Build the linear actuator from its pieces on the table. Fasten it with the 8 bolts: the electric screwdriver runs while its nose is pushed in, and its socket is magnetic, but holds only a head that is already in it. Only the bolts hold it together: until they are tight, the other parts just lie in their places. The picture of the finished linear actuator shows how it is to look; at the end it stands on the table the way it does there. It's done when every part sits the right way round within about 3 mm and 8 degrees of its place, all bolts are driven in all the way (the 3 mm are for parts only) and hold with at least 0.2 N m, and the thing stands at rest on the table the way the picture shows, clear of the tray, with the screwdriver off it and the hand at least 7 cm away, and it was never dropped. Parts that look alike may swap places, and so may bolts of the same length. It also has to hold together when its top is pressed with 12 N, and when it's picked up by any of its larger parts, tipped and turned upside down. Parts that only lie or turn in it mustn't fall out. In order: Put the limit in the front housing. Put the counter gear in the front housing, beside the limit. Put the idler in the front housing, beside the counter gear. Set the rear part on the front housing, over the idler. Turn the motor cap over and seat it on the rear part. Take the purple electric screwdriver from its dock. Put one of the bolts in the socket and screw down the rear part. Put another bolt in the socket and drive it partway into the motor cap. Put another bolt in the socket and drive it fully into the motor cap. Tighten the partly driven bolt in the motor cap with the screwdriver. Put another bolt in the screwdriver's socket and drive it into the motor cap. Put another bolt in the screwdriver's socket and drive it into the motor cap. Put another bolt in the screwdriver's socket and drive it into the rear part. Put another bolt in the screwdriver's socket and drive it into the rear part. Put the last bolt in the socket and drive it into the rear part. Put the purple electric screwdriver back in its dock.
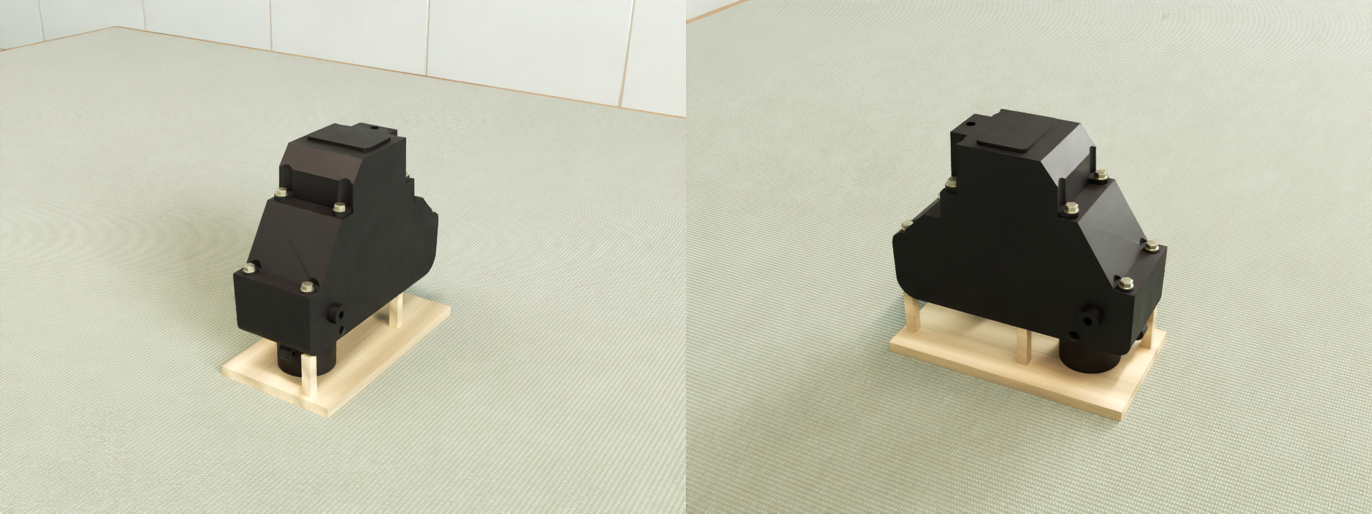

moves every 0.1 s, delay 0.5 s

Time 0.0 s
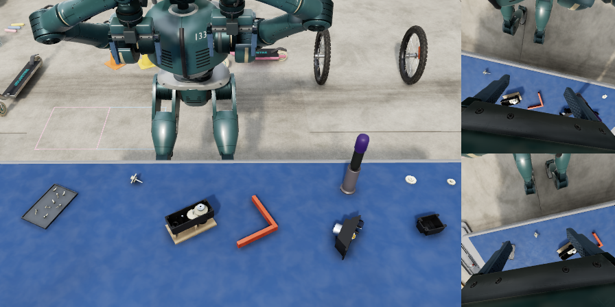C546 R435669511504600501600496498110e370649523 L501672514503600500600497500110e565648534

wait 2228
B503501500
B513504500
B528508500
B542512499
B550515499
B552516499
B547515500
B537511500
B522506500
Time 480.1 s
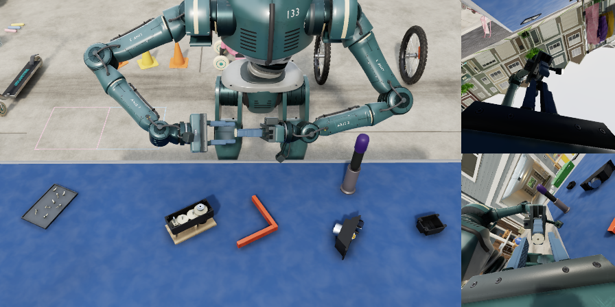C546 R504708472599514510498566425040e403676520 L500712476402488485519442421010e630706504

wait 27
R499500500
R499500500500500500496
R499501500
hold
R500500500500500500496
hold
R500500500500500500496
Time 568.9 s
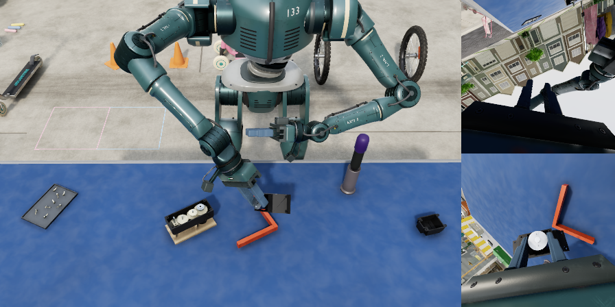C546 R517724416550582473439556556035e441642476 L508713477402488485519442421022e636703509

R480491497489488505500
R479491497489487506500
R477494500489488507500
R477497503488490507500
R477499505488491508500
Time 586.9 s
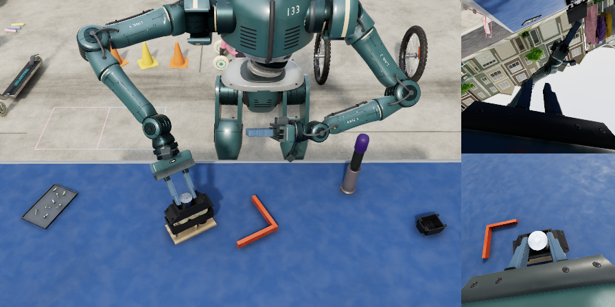C546 R471724422532570436411498454035e406654508 L508713477402488485519442421022e636702509

R500500500
R500501499
R500502499
R499504500
R499506501
R499508501
R500500500
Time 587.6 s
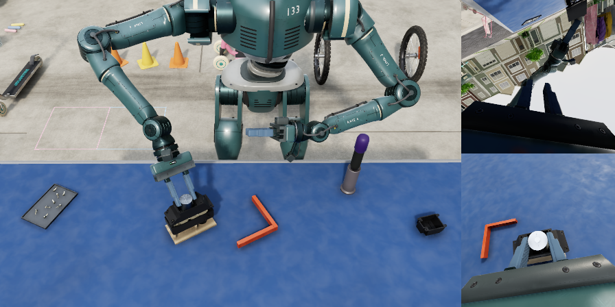C546 R471725422532570436411498454035e406655508 L508713477402488485519442421022e636702509

R499500500
hold
hold
hold
hold
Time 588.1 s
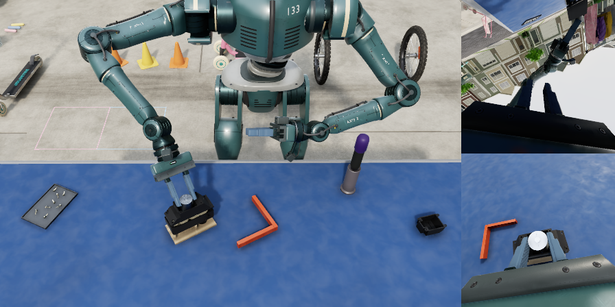C546 R471725422532569435411498454035e406656508 L508712477402488485519442421022e636702509

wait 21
R500500500501500500500
R499501500
R500502501
hold
hold
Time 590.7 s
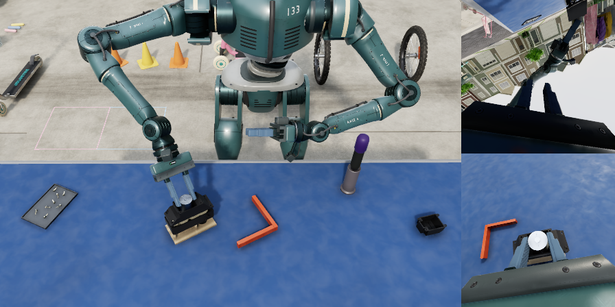C546 R471725422532570436411498454035e406655508 L508713477402488485519442421022e636702509

hold
R501502500
R500502499
R499502500
hold
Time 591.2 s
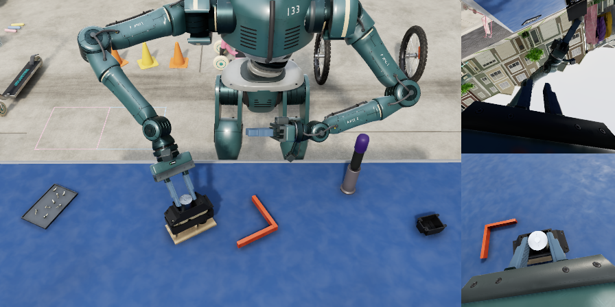C546 R471725422532570436411498454035e406655508 L508713477402488485519442421022e636702509

hold
R498502501
hold
R500502502
hold
R501502502
R502502502
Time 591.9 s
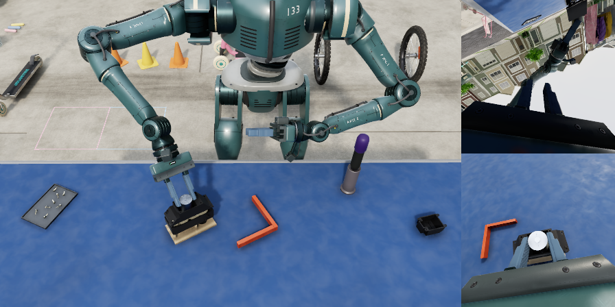C546 R471725422532570436411499454035e406655508 L508713477402488485519442421022e636702509

R503502502
R504502501
R502499499
R500497499
R499500500
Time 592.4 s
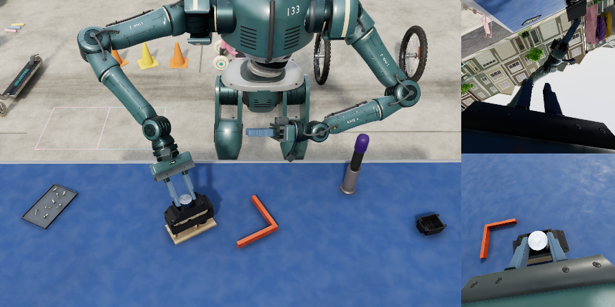C546 R470725422532570436411498454035e406655508 L508713477402488485519442421022e636702509

R499503500500500500500
R500504500
R500504500500501501500
R500504500
R499505500501500500500
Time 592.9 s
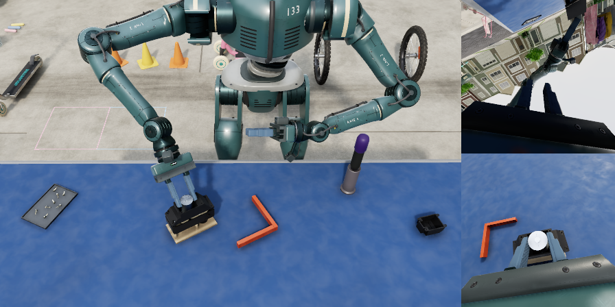C546 R471727422532571437411499454035e406656507 L508713477402488485519442421022e636702509

R499505500
R499506501
R499507501
hold
R499507501
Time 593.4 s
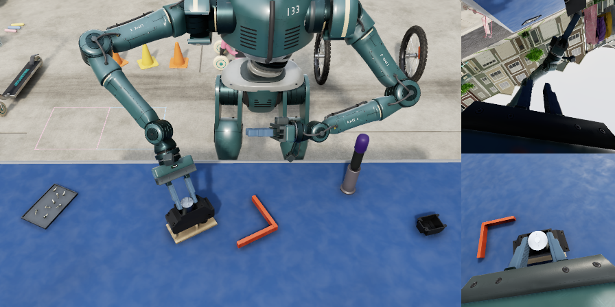C546 R471729422531571437411498454035e407657507 L508713477402488485519442421022e636702509

R499506502502501501500
hold
R499506502501500501500
R500499500500500500500
hold
L500500500
hold
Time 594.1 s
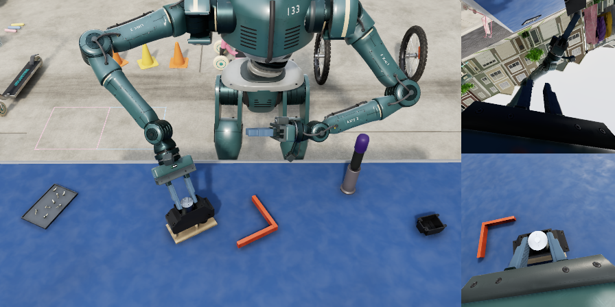C546 R471729422531571437411498454035e407657507 L508713477402488485519442421022e636702509

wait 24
R500500500500500500514
R500500500500500500509
hold
hold
R499499502
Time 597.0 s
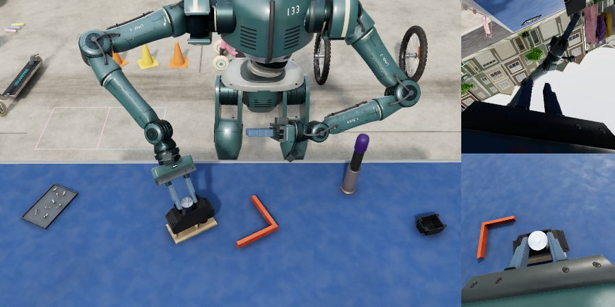C546 R471729422531571437411498454035e406658507 L508713477402488485519442421022e636702509

R497495505
R494491510500500500507
R492486514
R492484514
R493487511
R495492507
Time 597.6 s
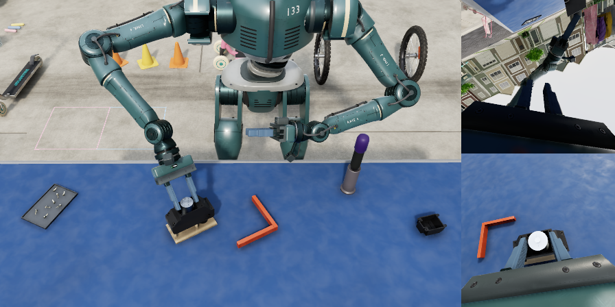C546 R471729422531571437411498454044e406657507 L508713477402488485519442421022e636702509

R498496503
hold
hold
hold
hold
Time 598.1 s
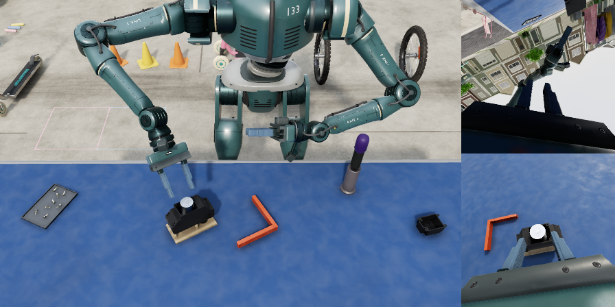C546 R467722428531571436411498454051e402655516 L508713477402488485519442421022e636702509

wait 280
R501494505502500501500 L501499499
R502487511506500503500 L504497499500500499540
R503482515508500505500 L512490497499501496540
R504481516508500505500e500487501 L522483493498503493540
R503487512506500503500 L528478489497504491540
R502495505 L530476487497504490534
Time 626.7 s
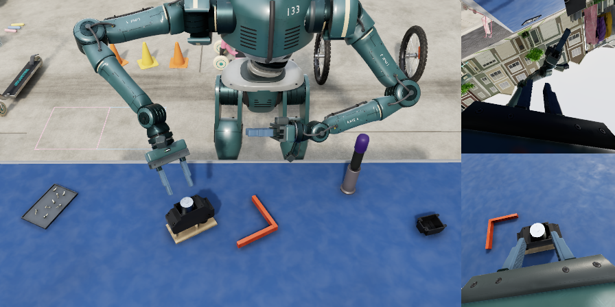C546 R467721430531571437411498454051e402654517 L508713477402488485519442421022e636702509

L531475488497504489500
L533472489497504489500
L534471490497504489500
L534471488496505490500
L535473487496505489500
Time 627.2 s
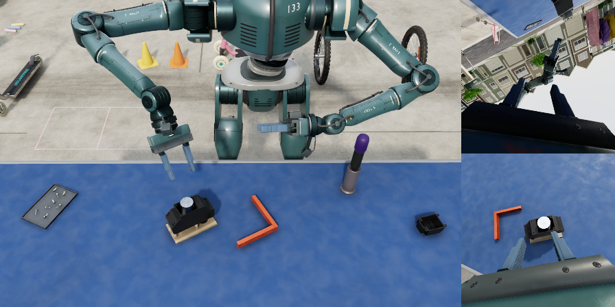C546 R468713436526580446411498454051e401649518 L517706474401497488511439422052e644687505

L536476487497505489500
L537485484496505488500
L538497480494506488500
L540506478494507487500
L541514479494508487500
